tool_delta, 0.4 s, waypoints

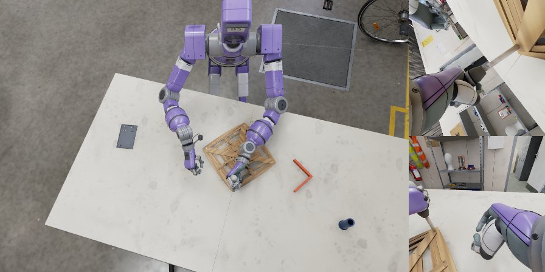R -69 1606 512, 54 82 -20, -35 0 -94, 0, tips 18 36 106, 19 58 108, 7 44 75, -10 40 66. L 112 1544 377, 25 6 -97, 97 -4 25, 0, tips 35 -64 102, 20 -38 67, 5 -37 67, -10 -35 61. Base. Camera 1689, -3 92 40, 100 3 0

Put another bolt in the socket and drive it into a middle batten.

R493498494498499504501t500500500i500500500m500500500r500500500 L501501500500500501500t499500500i501491489m500491494r500492494 B500500500
